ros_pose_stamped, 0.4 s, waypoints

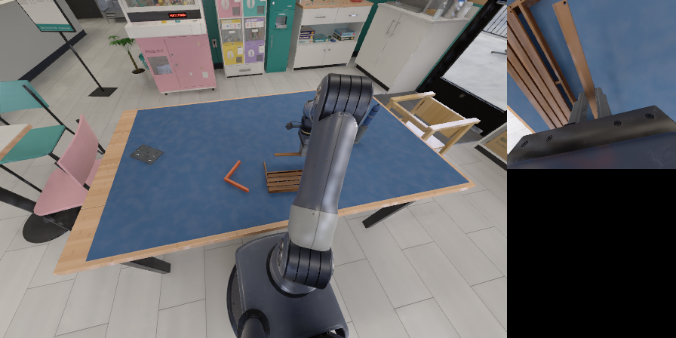R 517 -212 70, -10 2 -99, 98 -18 -10, 18. Base. Camera 14 138 687, 59 -12 -80, -20 -98 0
pose: {position: {x: 0.5165, y: -0.2120, z: 0.0699}, orientation: {x: -0.766, y: -0.641, z: 0.035, w: 0.039}}
gripper: {position: 0.0179}
base: {forward: 0.0000, left: 0.0000, turn_left: 0.000}

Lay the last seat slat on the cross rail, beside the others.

pose: {position: {x: 0.4644, y: -0.1573, z: 0.0578}, orientation: {x: -0.741, y: -0.664, z: 0.067, w: 0.077}}
gripper: {position: 0.0135}
